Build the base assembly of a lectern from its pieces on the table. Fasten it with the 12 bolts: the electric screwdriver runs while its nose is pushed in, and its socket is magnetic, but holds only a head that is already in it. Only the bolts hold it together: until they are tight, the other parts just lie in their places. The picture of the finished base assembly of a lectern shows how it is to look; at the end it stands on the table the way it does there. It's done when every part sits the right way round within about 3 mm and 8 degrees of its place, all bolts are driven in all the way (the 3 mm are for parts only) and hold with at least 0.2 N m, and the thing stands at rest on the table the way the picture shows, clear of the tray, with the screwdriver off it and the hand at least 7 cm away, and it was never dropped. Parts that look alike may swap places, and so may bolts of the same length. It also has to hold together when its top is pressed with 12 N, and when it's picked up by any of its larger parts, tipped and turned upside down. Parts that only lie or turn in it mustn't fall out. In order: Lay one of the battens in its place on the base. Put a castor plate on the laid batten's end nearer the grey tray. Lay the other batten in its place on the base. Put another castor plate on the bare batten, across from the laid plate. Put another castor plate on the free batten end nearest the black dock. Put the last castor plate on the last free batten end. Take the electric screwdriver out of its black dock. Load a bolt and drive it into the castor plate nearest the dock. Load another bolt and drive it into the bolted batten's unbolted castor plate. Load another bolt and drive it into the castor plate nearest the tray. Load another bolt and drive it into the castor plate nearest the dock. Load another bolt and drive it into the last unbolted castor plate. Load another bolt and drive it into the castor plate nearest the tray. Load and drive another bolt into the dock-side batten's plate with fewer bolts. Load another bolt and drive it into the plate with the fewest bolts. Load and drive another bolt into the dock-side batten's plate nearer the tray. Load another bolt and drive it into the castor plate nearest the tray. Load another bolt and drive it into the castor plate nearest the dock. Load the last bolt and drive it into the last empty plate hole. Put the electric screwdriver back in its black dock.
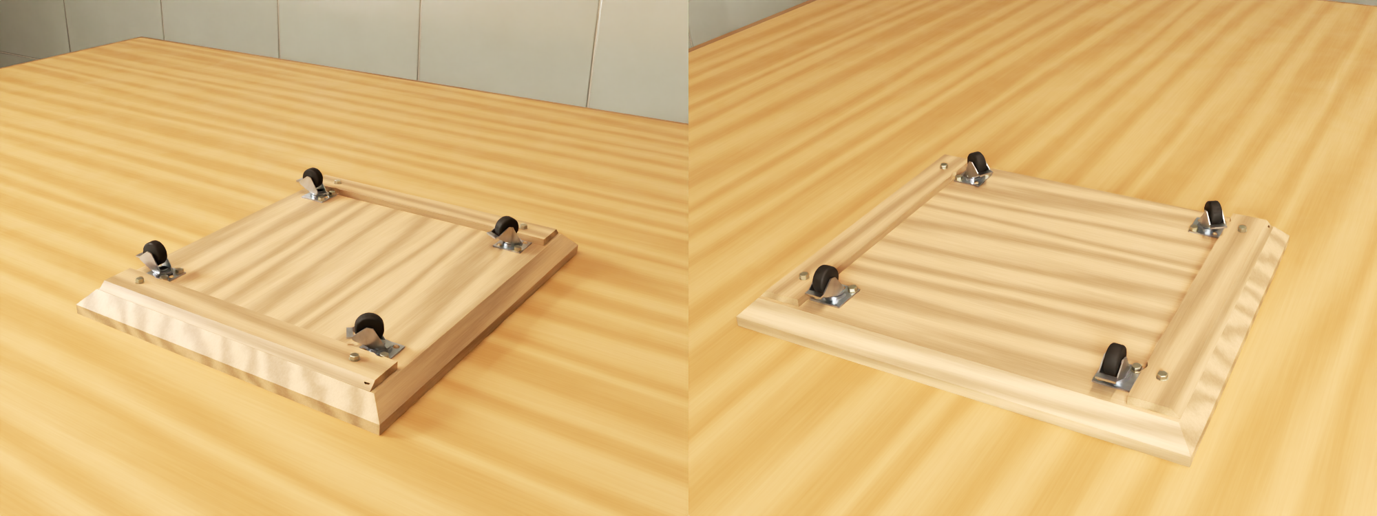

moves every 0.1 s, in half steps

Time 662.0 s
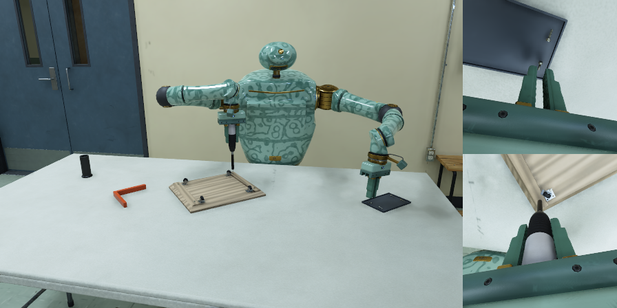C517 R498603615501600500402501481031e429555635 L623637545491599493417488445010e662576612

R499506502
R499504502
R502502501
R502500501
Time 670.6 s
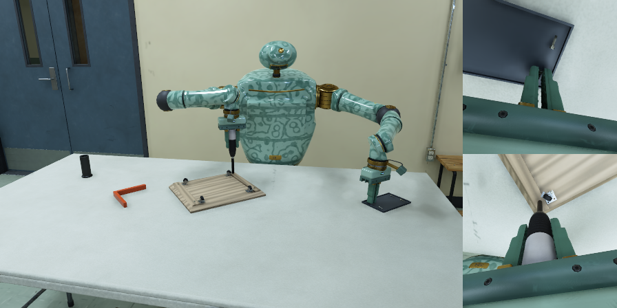C517 R498608615500600500402500481031e429560634 L624642545495600496416494446006e659577611

L508502503507500488500
L504500501
L502498501503500499506
hold
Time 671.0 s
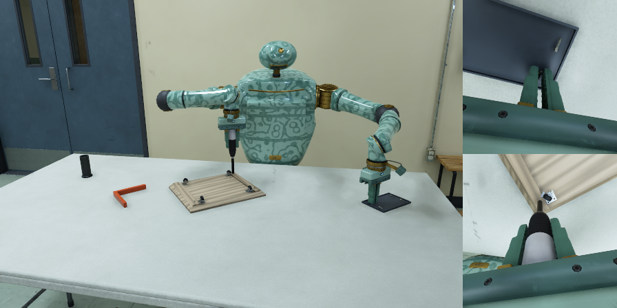C517 R498608615501600500402501481031e429560634 L625643546501600499416500446007e657576609

hold
hold
hold
hold
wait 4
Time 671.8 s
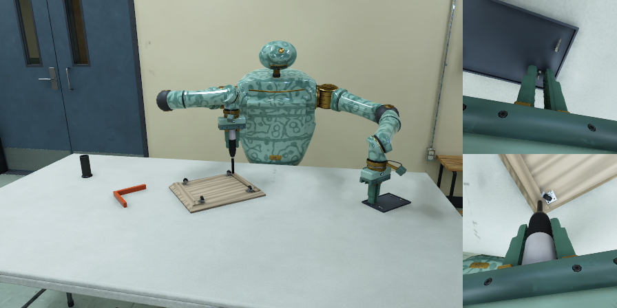C517 R498608615500600500402500481031e429560634 L625642546501600500416500446012e657576609

L499500504
L497500509
L496500511
L496500511
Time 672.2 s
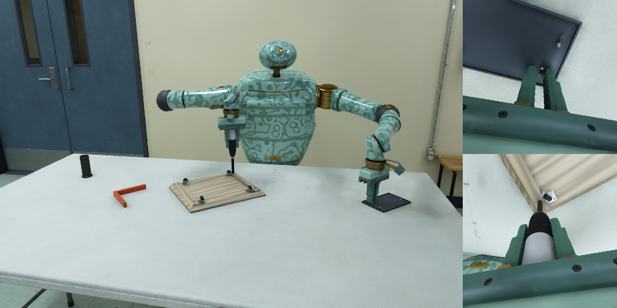C517 R498608615500600500402500481031e429560634 L625643547501600500416500446012e658576610

L498502506
L497504501
hold
L500502500
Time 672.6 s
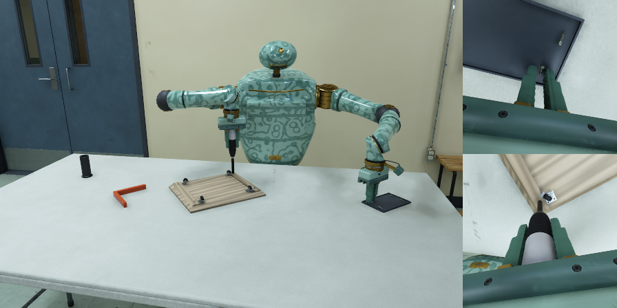C517 R498608615500600500402500481031e429560634 L624643548501600500416500446012e658577610

L501504503
L499504502
L500500500
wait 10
L499500502
hold
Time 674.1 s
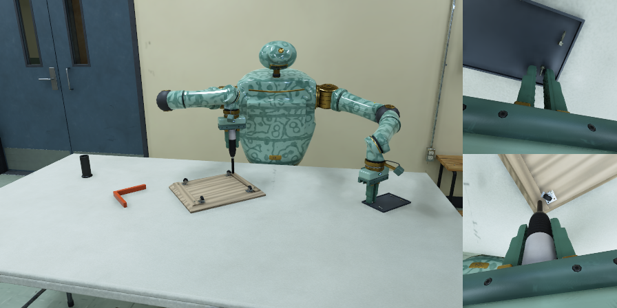C517 R498608615500600500402500481031e429560634 L624643548501600500416500446012e658577610

hold
L500498500500500500488
hold
hold
hold
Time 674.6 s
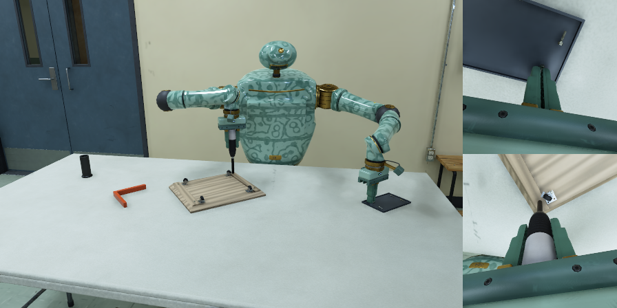C517 R498608615500600500402500481031e429560634 L624643548500600500416500446001e659577610

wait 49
R499506502
R499478502 L498496499
R499438502 L498490499
R500430500501500498500 L495480502498504499500
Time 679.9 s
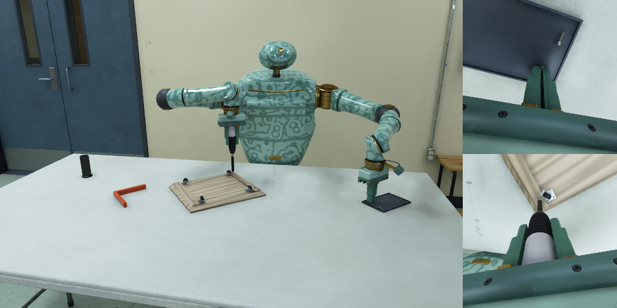C517 R498603615501600500402501481031e429557634 L624642547501600500416500446001e659576610

R506444496501500496500 L492470505496510500500
R514462486505498493500 L481460510494522504500
R523470472507496488500 L468456516491534507500
R536474460508496479500 L454454526486550510500
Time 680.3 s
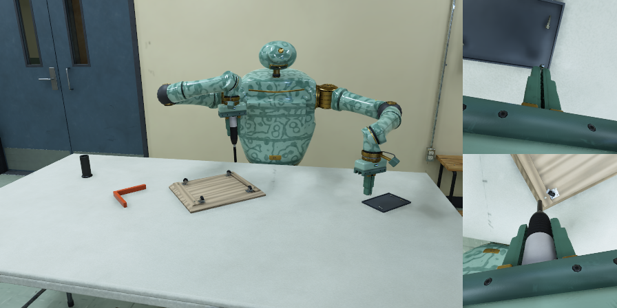C517 R501593612506600504402507480031e431553633 L620635549498600495409496460001e661573612

R546478451510498472500 L439456533482562513500
R553484443510498467500 L426464539480570514500
R558488434509498465500 L418474544477576515500
R560488430506500462500 L412482546474578518500
